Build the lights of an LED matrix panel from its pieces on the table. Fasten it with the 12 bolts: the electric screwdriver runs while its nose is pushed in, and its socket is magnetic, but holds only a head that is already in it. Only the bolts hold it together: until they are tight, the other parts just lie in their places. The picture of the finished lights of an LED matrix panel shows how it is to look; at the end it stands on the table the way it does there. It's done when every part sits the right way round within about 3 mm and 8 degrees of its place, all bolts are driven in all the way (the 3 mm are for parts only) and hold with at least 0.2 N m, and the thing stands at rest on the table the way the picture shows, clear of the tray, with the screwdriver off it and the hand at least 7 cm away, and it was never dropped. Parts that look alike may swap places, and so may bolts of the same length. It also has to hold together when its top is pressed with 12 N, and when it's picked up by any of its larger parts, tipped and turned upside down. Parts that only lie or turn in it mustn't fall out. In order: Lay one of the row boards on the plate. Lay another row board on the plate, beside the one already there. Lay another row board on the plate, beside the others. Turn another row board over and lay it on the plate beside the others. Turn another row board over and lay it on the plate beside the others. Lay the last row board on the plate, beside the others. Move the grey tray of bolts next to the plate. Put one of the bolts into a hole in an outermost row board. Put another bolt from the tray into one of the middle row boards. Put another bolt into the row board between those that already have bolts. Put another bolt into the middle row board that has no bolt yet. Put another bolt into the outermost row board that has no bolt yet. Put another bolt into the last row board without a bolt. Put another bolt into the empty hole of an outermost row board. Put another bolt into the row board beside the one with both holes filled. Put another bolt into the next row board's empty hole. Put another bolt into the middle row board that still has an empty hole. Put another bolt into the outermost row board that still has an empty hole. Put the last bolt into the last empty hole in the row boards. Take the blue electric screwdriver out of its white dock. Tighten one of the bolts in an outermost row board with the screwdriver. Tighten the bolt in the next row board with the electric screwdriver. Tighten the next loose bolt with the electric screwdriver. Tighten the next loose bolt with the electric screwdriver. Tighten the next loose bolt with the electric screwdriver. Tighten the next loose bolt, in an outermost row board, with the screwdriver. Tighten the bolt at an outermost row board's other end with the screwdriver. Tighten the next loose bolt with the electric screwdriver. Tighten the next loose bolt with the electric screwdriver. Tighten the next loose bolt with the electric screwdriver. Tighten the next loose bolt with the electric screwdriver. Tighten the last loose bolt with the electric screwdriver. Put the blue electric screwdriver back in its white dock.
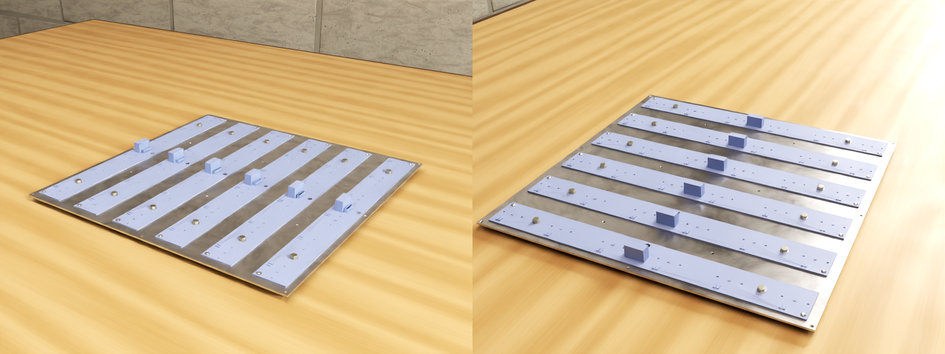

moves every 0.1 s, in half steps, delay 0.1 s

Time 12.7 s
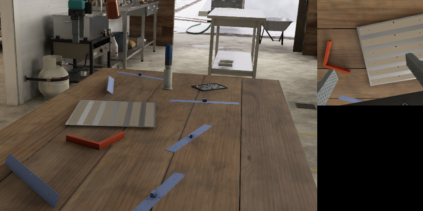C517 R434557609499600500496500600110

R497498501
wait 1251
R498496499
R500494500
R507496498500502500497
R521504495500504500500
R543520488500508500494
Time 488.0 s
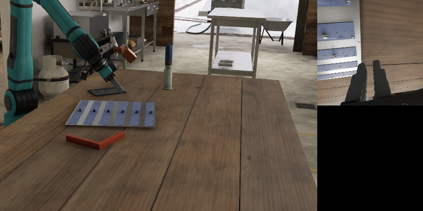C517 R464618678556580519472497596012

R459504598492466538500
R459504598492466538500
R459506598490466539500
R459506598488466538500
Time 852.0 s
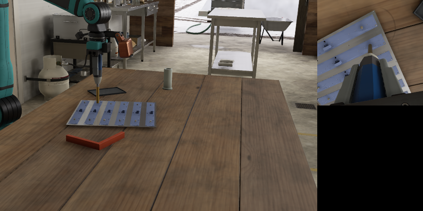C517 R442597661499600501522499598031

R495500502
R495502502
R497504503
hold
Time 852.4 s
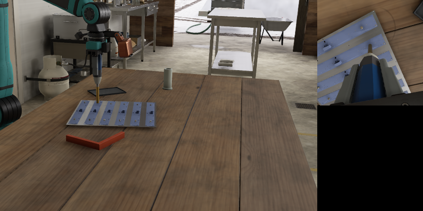C517 R442597661500600501522499598031

R499504504
R499504504
R499504502
hold
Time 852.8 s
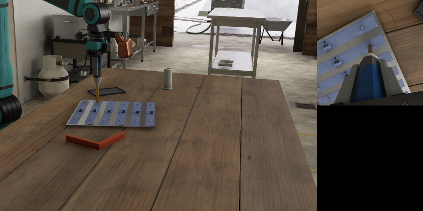C517 R442597662500600500522500598031

R498504499
hold
R496506500
R497506503
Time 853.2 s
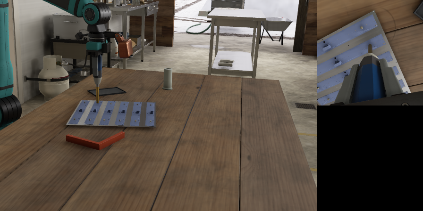C517 R442597661500600501522499598031

R497506503
hold
R497506501
R497506501
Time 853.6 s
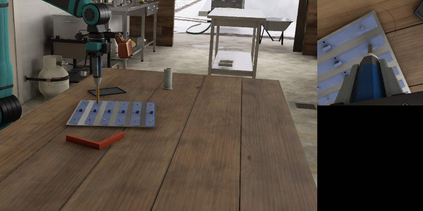C517 R442598662500600500522500598031

hold
R497508501
hold
hold
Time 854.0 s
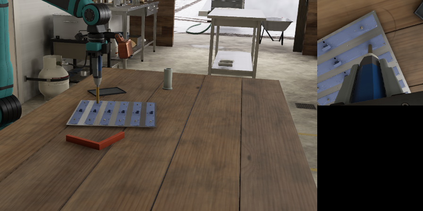C517 R442598661500600501522499598031

R497508503
hold
R499508504
hold
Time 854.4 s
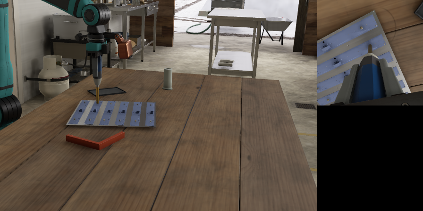C517 R442598662500600500522500598031

hold
hold
hold
hold
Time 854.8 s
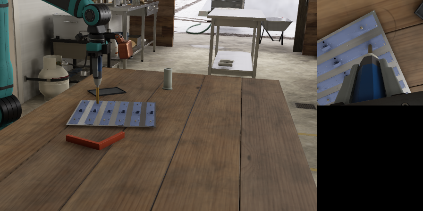C517 R442599662500600500522500598031

hold
hold
hold
hold
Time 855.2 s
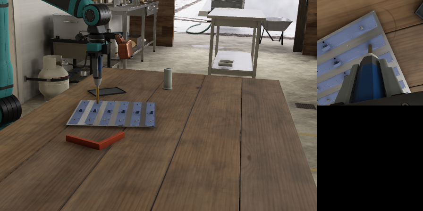C517 R442599662500600500522500598031

hold
hold
hold
hold
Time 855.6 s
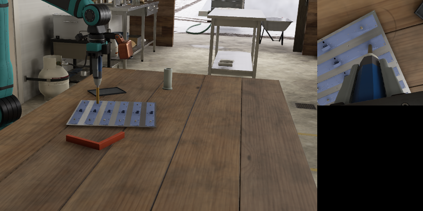C517 R442599662500600500522500598031

hold
hold
hold
hold
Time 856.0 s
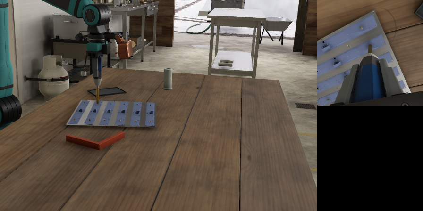C517 R442599662500600500522500598031

hold
hold
hold
hold
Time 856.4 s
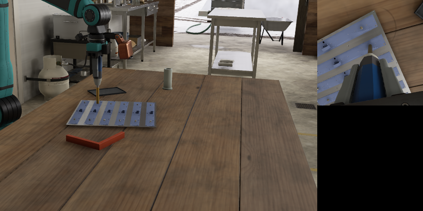C517 R442599662500600500522500598031

hold
hold
hold
hold
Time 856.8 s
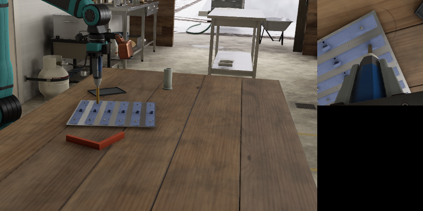C517 R442599662500600500522500598031

hold
hold
R497504501
R497500501
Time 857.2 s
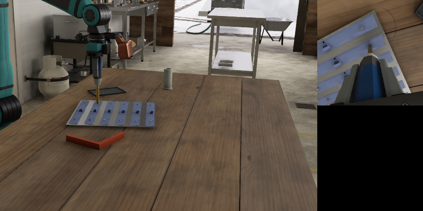C517 R442599662500600500522500598031

R497498501
R497496501
R498496495504500500500
R494496487511500498500
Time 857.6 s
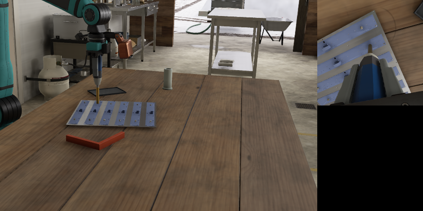C517 R442598662500600500522500598031

R491498478520500497500
R490500469528500493500
R488502464531500492500
R489504462533500493500
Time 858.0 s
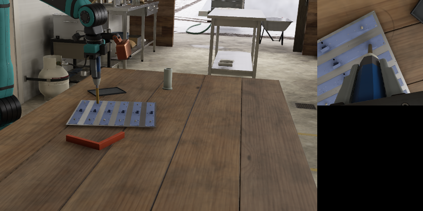C517 R441598659502599511522489597031

R487506461533500493500
R489506462530500494500
R488504468526500495500
R491502473521500495500
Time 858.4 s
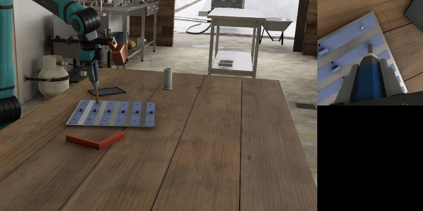C517 R440599652507594534521466592031

R494496483
R496490492
R496480500
R493476506497500501500
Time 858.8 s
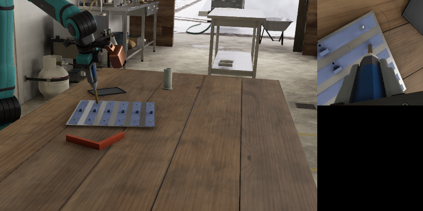C517 R439599649508591540520459589031

R489470511490500503500
R485470518482500504500
R479470527474500505500
R475476533467500507500
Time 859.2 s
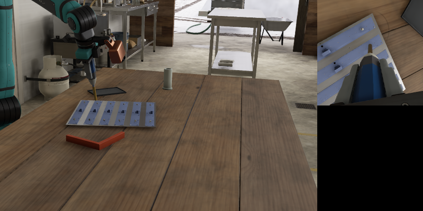C517 R437595651507594535521465591031

R472482536463500508500
R469486538461500507500
R470488536463500508500
R473490533467500507500
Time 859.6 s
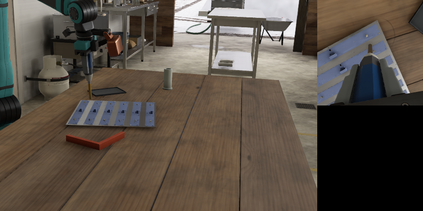C517 R433593656503599515522484596031

R482492525474500505500
R489496519483500504500
R494496511
hold
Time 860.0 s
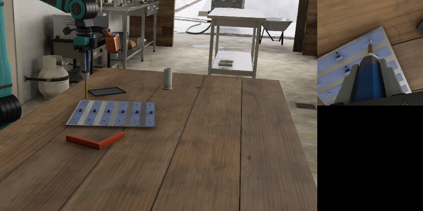C517 R430593660499600502522499597031

hold
hold
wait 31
R498496506496500499500
R499498515491500501500
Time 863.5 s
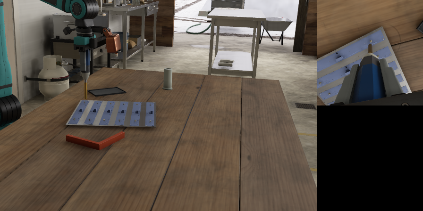C517 R430593660499600501522499598031

R497502525484500503500
R496504528482498504500
R497508531480498503500
R497508531480500503500
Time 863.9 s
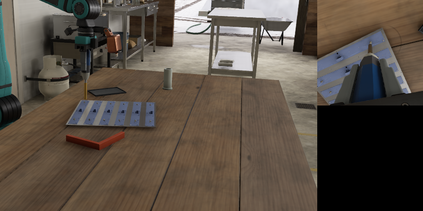C517 R430594664498600493522507597031

R498508527482500504500
R499508519
R499508508
R497508501
